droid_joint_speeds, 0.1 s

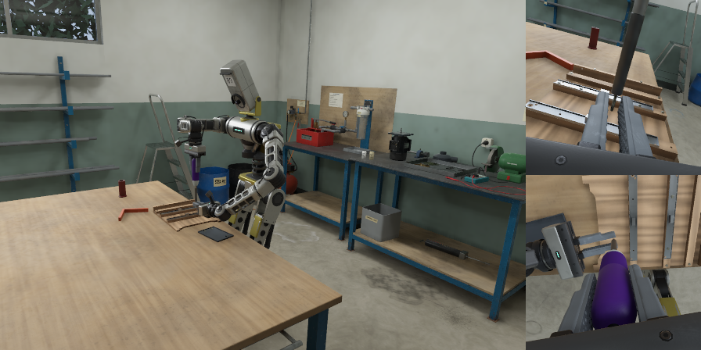R joints 93 -5 -85 74 -89 95 69, 422 101 276, 1 0 -100, 17 -98 0, 33. L joints 42 49 -84 79 0 52 -134, 418 107 97, 16 -99 -5, -99 -16 0, 12. Torso joints 443. Base. Camera 1187 1719 708, -57 -78 -25, -81 58 3

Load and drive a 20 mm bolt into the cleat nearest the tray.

[0.00, 0.00, 0.00, 0.00, 0.00, 0.00, 0.00, 0.78, -0.01, 0.04, 0.01, -0.01, 0.00, 0.05, 0.00, 0.89, 0.000, 0.000, 0.000, 0.00]
